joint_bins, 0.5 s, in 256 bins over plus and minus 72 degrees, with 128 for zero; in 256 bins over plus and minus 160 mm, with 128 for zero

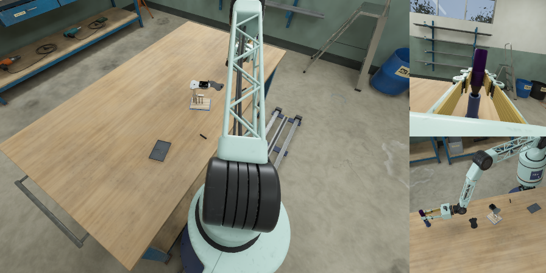R joints 65 76 75 -152 65 -13, 420 -1159 160, 0 -100 1, -100 0 0, 36. Torso joints 166. Base. Camera 19 148 825, 31 -49 -82, -84 -54 0

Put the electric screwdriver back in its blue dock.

128 131 126 128 128 128 35 128 128 128 128
